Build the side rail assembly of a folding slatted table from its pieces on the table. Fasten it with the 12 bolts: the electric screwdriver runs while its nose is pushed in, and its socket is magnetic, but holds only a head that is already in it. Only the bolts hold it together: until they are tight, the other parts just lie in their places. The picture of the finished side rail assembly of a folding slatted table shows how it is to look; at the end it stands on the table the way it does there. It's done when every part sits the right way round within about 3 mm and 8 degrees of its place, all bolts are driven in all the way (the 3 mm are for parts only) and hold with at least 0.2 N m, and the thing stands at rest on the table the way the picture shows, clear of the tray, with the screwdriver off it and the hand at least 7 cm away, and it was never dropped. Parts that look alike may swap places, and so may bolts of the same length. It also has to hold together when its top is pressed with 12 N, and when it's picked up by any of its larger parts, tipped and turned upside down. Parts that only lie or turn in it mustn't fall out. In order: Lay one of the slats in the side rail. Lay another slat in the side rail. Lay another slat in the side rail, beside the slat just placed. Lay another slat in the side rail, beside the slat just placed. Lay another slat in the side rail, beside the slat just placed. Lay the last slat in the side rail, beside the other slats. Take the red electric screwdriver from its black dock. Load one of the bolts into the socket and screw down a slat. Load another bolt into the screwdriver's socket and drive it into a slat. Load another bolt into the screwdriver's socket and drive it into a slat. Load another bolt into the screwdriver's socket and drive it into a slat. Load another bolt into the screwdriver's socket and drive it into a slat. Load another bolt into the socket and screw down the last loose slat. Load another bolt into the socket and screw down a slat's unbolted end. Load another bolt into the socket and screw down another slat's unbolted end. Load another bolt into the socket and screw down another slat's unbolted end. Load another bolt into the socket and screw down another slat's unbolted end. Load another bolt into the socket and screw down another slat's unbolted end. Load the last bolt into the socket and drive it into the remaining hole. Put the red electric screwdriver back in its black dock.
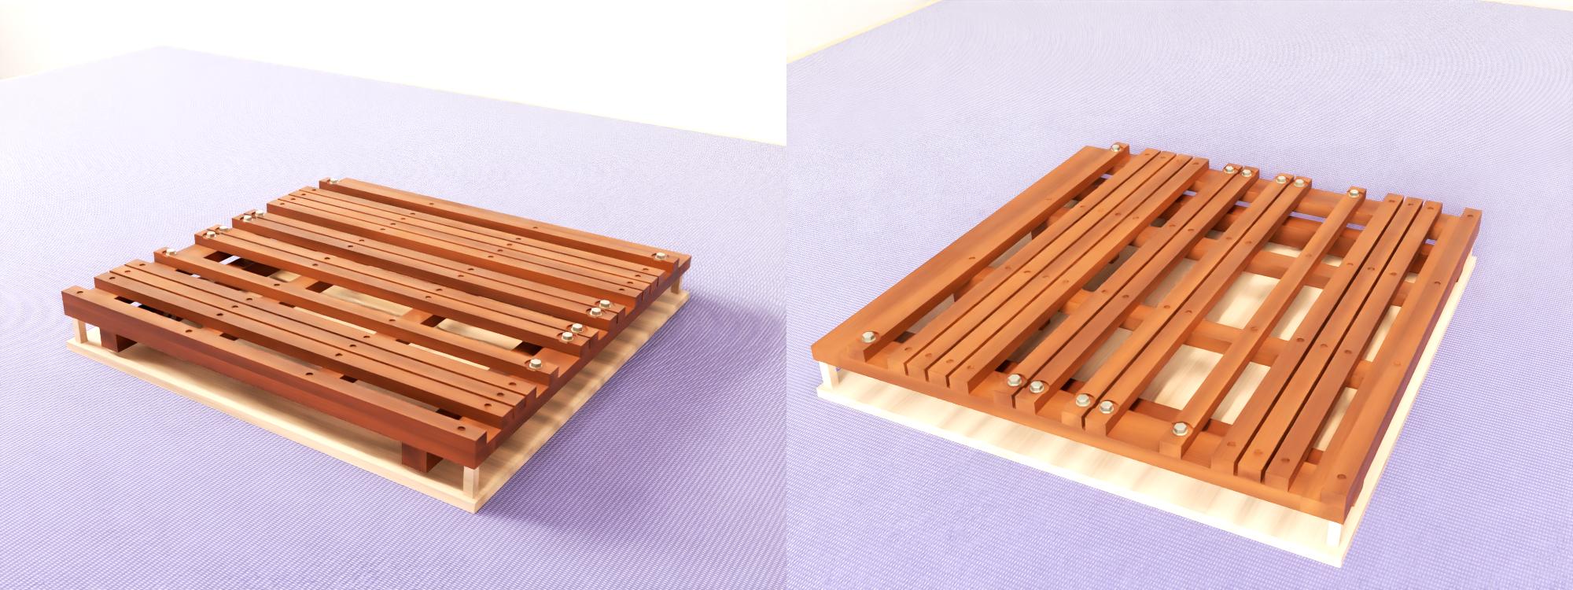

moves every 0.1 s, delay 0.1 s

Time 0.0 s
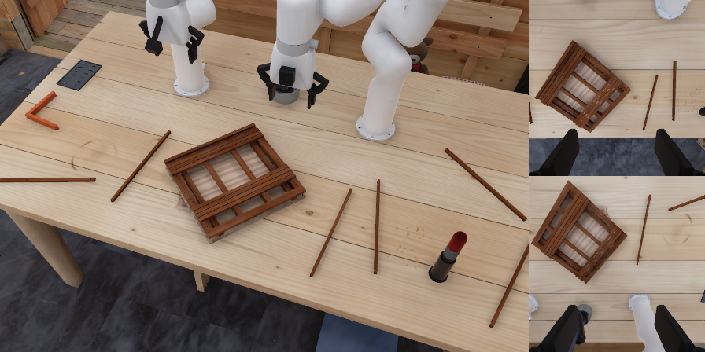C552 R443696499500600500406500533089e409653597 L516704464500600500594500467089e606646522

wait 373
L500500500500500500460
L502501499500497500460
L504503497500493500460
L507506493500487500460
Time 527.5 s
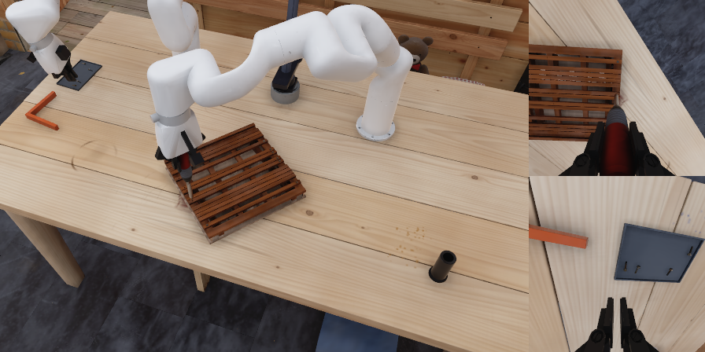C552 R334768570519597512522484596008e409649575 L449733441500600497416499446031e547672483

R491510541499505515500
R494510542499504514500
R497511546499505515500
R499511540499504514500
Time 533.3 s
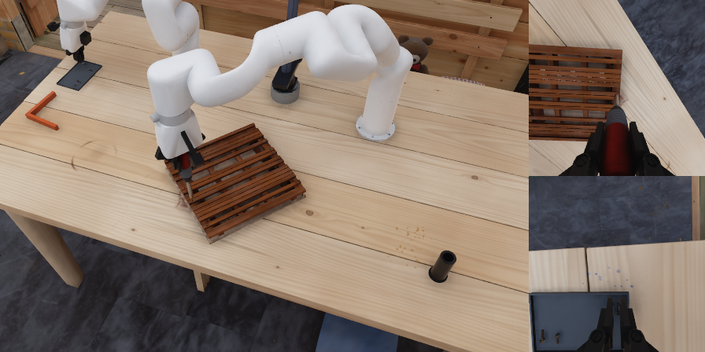C552 R329777607480598508539500592008e411649583 L449733441500600497416499446031e547672483

R500501500 L500500501
R500503499500499500500 L500501501499500500500
R500506499501499501500 L500502502
R501508500501499501500 L500501501
R501507500 L500501500
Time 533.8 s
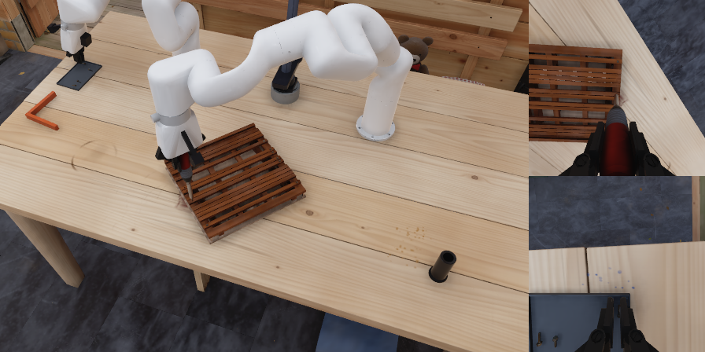C552 R329779607479597509538500592008e410649583 L449734441500600496416498446031e548671483

R500505501 L501502500e502501496
R500504500 L501503500
L500502500
R501501500 L499501501
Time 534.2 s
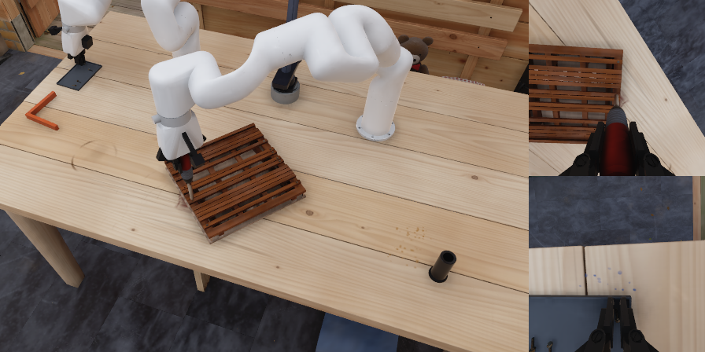C552 R329781607479597509538500593008e408650583 L449735441500600496416498446031e548672482

hold
hold
hold
R501501501500500500495
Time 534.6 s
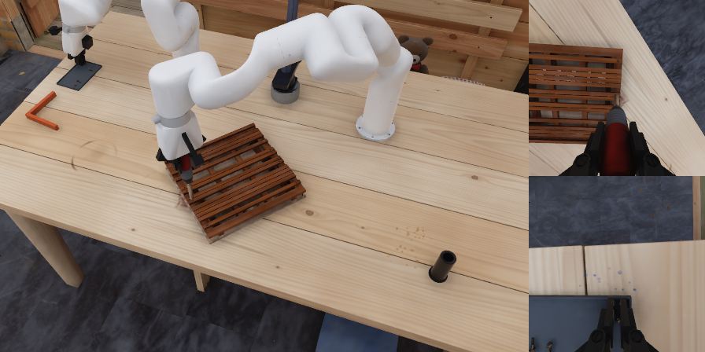C552 R329781607479597509538500593008e408650583 L449736441500600496416498446031e548672482

hold
hold
R500501500500500500494
hold
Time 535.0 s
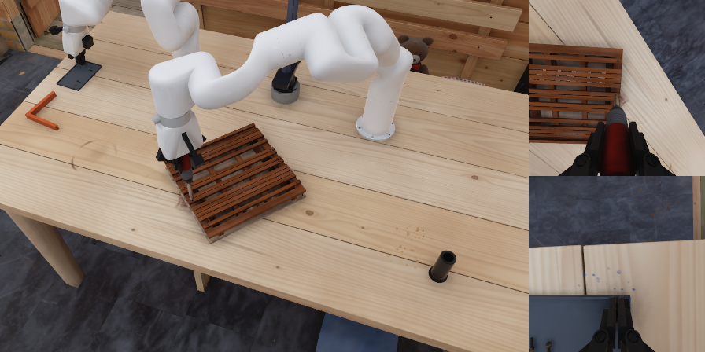C552 R329781607479597509538500593002e408650584 L449736441500600496416498446031e548672482

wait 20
L500500500
L500502500
L500504500
L501504500
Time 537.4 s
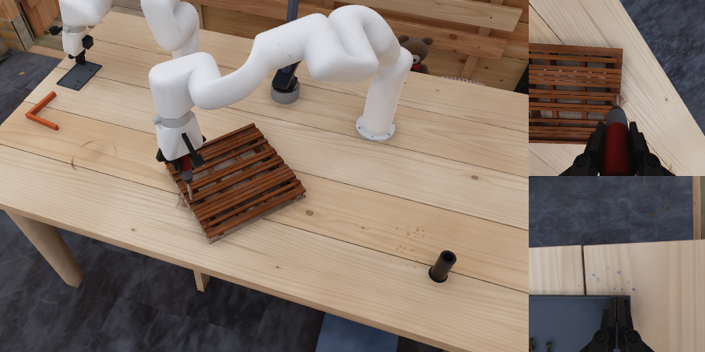C552 R329781607479597509538500593002e408650584 L449736441500600496416498446031e548672482

L501503500
L500502500
L500504500
L500505500
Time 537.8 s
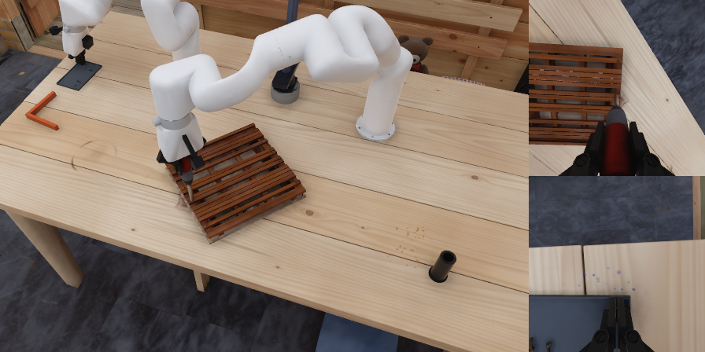C552 R329781607479597509538500593002e408650584 L449737441500600497416498446031e548672482

L501506500
hold
hold
hold
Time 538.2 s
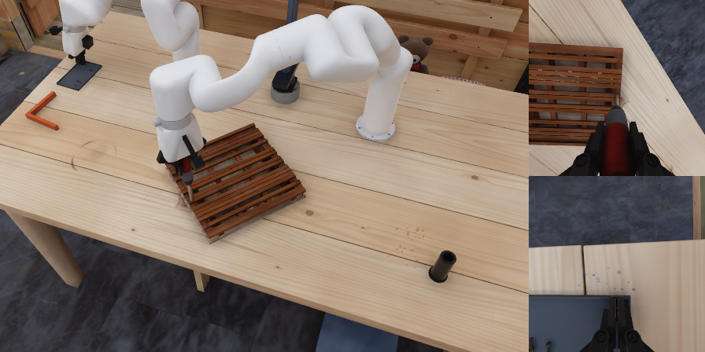C552 R329781607479597509538500593002e408650584 L449738441500600496416498446031e548672482

hold
L500505500e496496509
L500506500
hold
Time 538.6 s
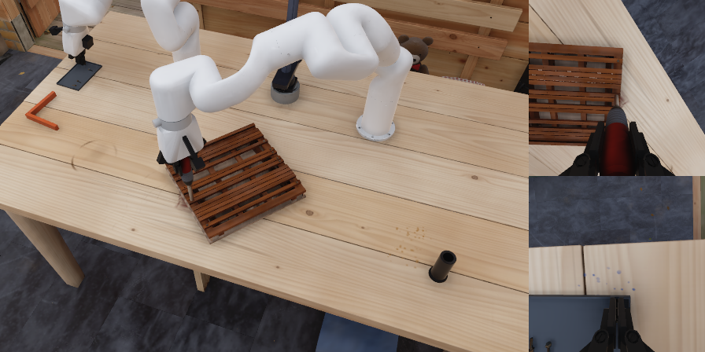C552 R329781607479597509538500593002e408650584 L449738441500600497416498446031e548671483

R500500499 L501507500
R500496500
R499491500
R498486497500499499500 L500507500
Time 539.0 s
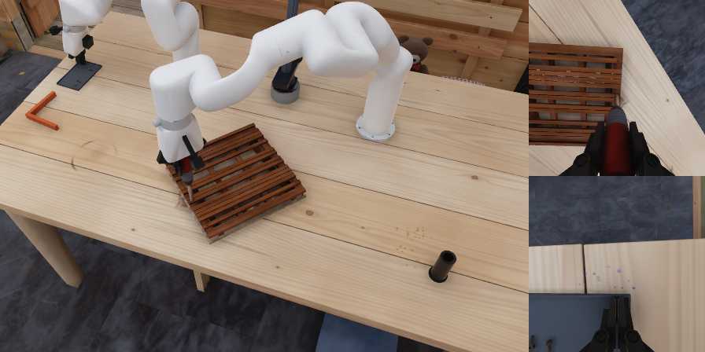C552 R329780607479597509538500593002e409650583 L449738441500600496416498446031e547671484

R498485490500499497500
R498486480501498494500
R499489471501497491500
R499490463501496489500 L501507500
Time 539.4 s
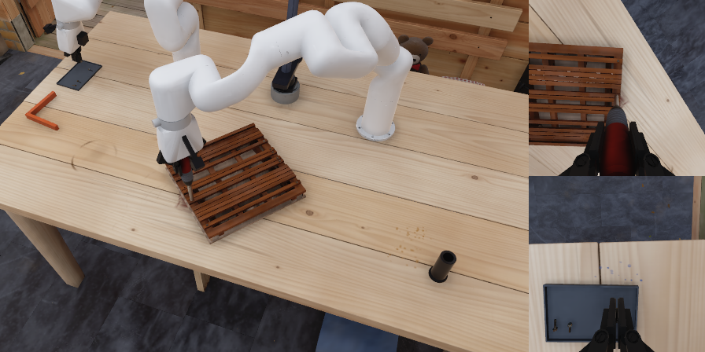C552 R328774601485598509535497594002e413648581 L449738441500600496416498446031e547671484

R501489458501496487500
R503489456502496486500
R506490456501496485500
R509492457500495485500
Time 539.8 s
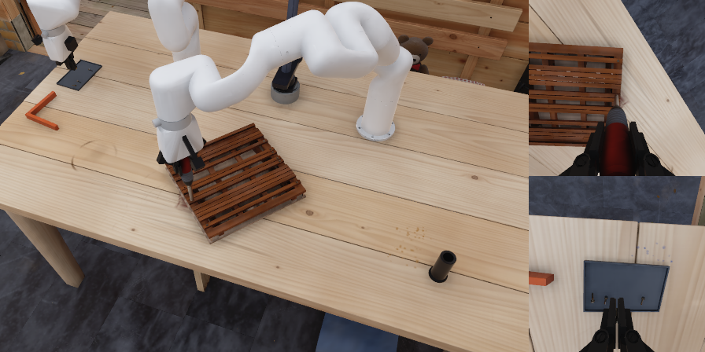C552 R330770584502599511529489595002e413648577 L449738441500600496416498446031e547671484

R512492458500495486500 L500507500
R516494459500496486500e491503497
R520494460500496486500 L501507500
R522493461499496485500
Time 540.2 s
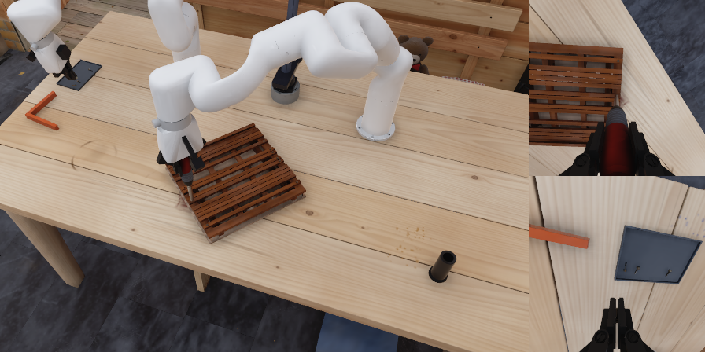C552 R336767566522597512520483597002e410649574 L449738441501600497416499446031e547671484

R523494461499495485500
R526496464499496485500
R531496462499496485500 L500507500
R534497464498496486500
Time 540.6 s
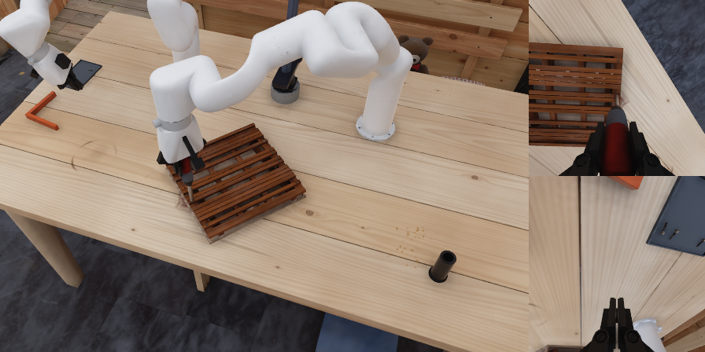C552 R347764550541590513510481598002e406650572 L449739441500600496416498446031e547671484

R535498466498496486500 L501507500
R538498466498497485500 L501507500
R540497466498497485500
R543499469498497486500
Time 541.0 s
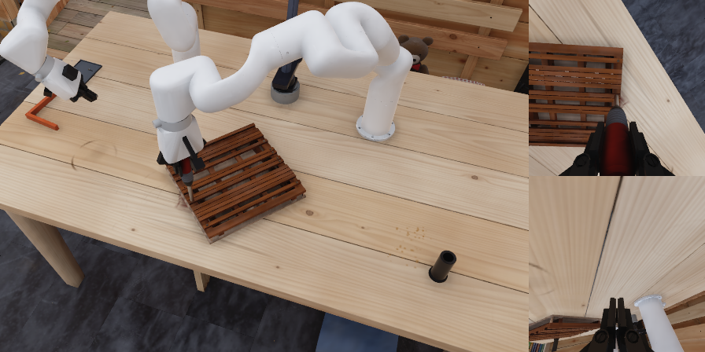C552 R362763535557581514500482598002e404652569 L449739441500600497416498446031e547671484

R546500469497497486500
R546501472497497486500 L501507500
R545501475497497486500
R547501477498498487500
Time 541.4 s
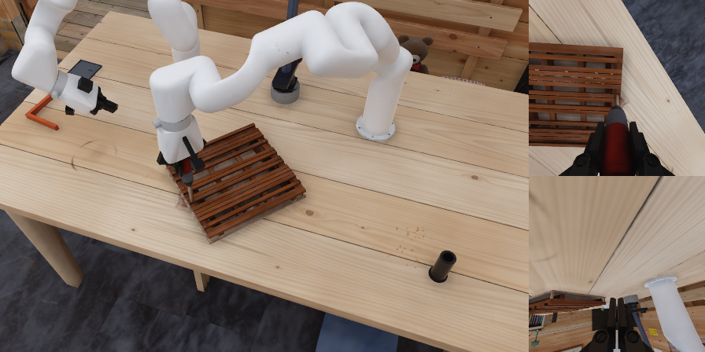C552 R382763522572568515492487599002e401653565 L449739441500600496416498446031e547671484

R551502477498498487500
R551502478497498488500e495504496 L500507500
R550503481497499488500
R551504481497500489500
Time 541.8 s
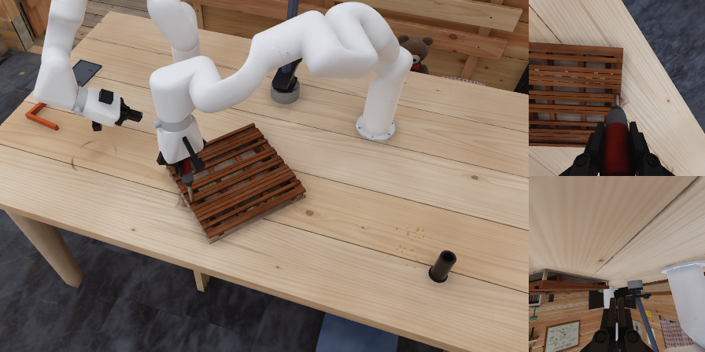C552 R403764513583554516486492599002e399655562 L449739441501600497416499446031e547671484

R552504481497499489500
R546504484497499490500 L501507500
R542504487497500491500
R528503492498501495500
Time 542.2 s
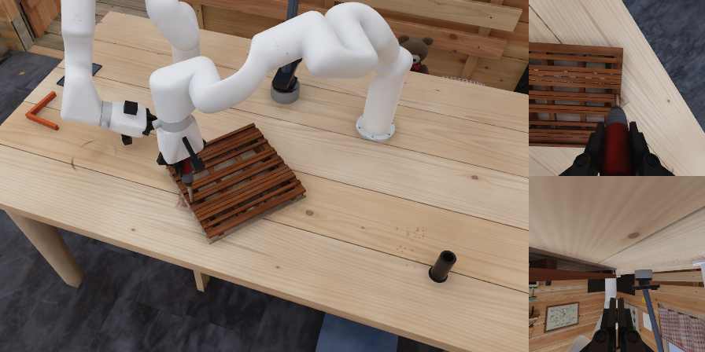C552 R425765505590540516483498599002e396658558 L449739441500600497416498446031e547671484

R516501496
R504500497
R501500499500500500500 L501507500
hold
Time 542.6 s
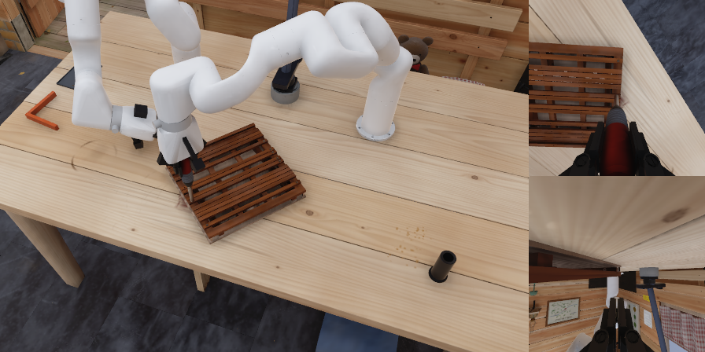C552 R431766503591538515484500599002e396658557 L449739441500600497416498446031e547671484

hold
L500507500
hold
hold
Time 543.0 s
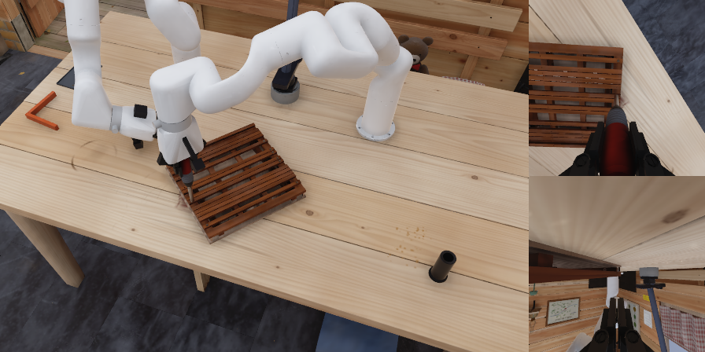C552 R431766503591538515484500599002e396659557 L449739441500600497416499446031e547671484

L501507500
hold
hold
hold
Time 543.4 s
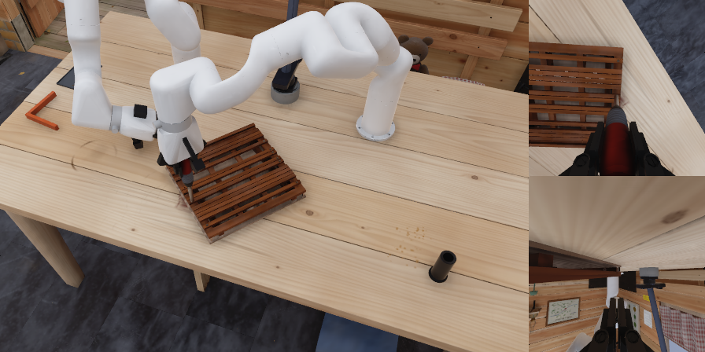C552 R431766503591538515484500599002e396659557 L449739441500600497416498446031e547671484

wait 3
L501508500
L501507500500499500500
L501504500500498500500
L501502500500497500500
L501499501500497500500
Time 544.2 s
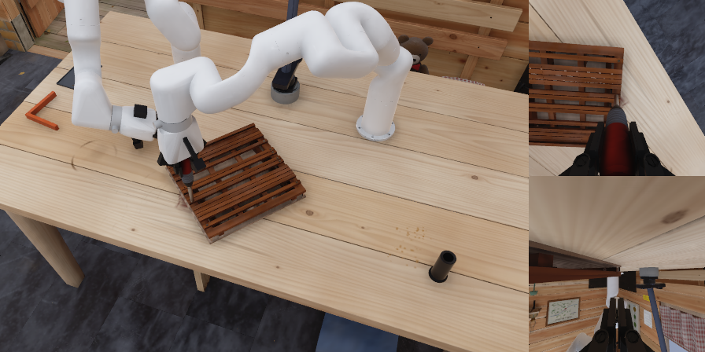C552 R431766503591538515484500599002e396659557 L449739441500600497417498444031e547671484

L501497501500497500500
L500496500
L500494500
L500492500
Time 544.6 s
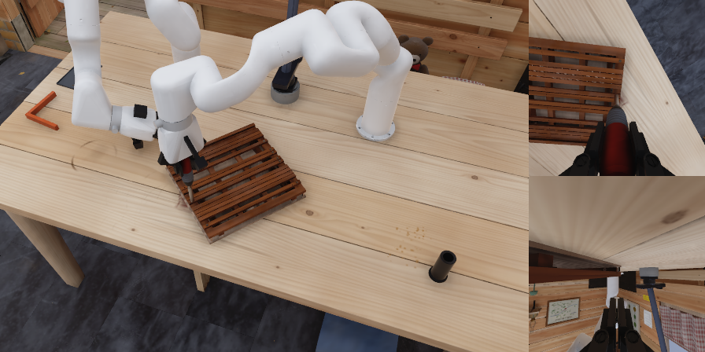C552 R431766503591538515484500599002e396659557 L449739441500600497419498441031e548670484

hold
hold
hold
hold
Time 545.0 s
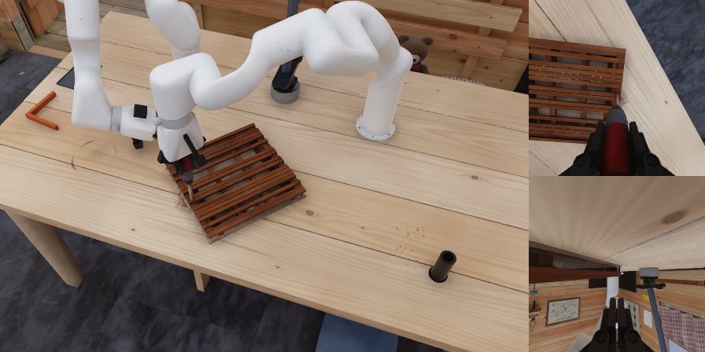C552 R431766503591538515484500599002e396659557 L449737441500600497419498441031e547670484

hold
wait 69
L500495501
L500489502500501500500
L497486509500503500500
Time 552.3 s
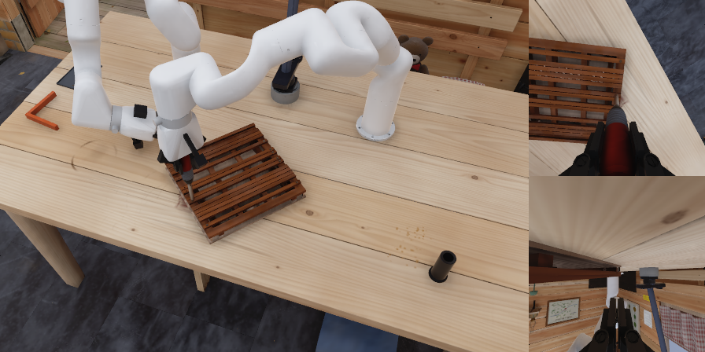C552 R431766503591538515484500599002e396659557 L449736442500600497419498441031e548670484

L495490518500506500500
L492492530500511500500
L490489538500515500500
L489487545500517500500
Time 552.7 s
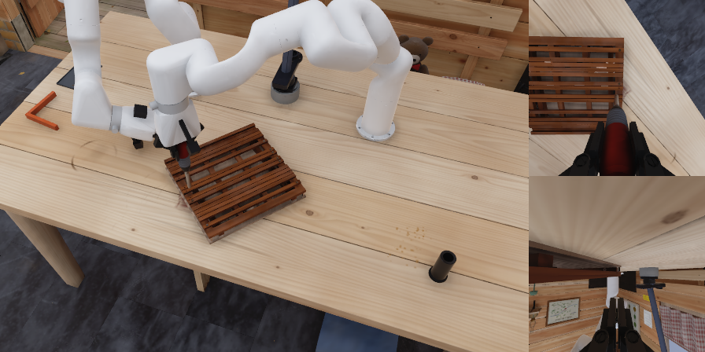C552 R431766503591538515484500599002e396659557 L446731451500600497412498452031e548668487

L489488548500518499500
L489488549500518499500
L489487550500518500500
L489486549500518500500
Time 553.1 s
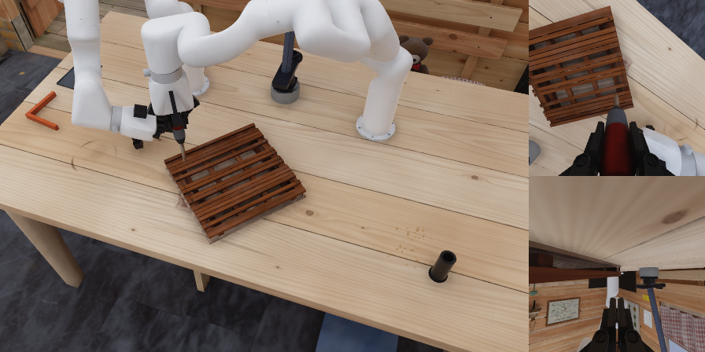C552 R431766503591538515484500599002e396659557 L442726472500600497403499477031e547666493

L488486549501519500500
L488487549501518500500
L489487547500517500500
L491489541500514500500
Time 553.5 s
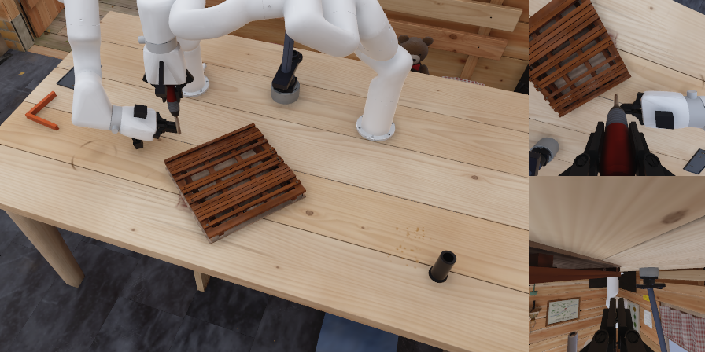C552 R431766503591538515484500599002e396659557 L436721492499600498400499504031e544665499

L493491529500510500500e492505506
L496494515500506500500
L499498508501503500500
L499497504
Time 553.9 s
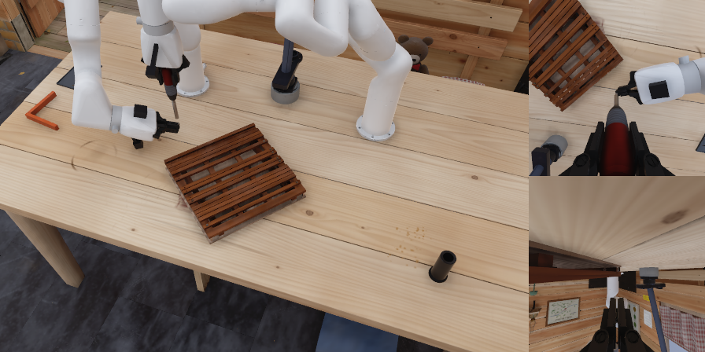C552 R431766503591538515484500599002e396659557 L434718503499600498402499518031e541667502

hold
hold
hold
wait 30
L500502500
